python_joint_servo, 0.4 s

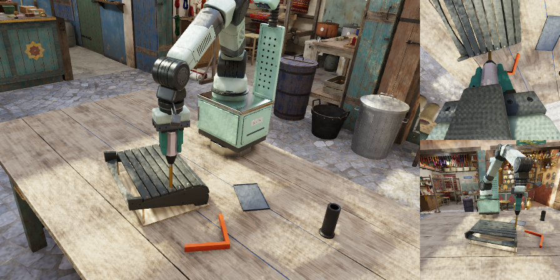R joints -40 43 -23 84 17 58 123, 499 198 256, -1 -3 -100, -94 35 0, 34. Camera 998 838 713, -63 -62 -47, -71 70 5
arm.servo_j([-0.695, 0.743, -0.406, 1.472, 0.294, 1.010, 2.152])
arm.gripper.move(0.034)

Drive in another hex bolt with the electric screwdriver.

arm.servo_j([-0.697, 0.724, -0.387, 1.502, 0.274, 0.990, 2.082])
arm.gripper.move(0.000)
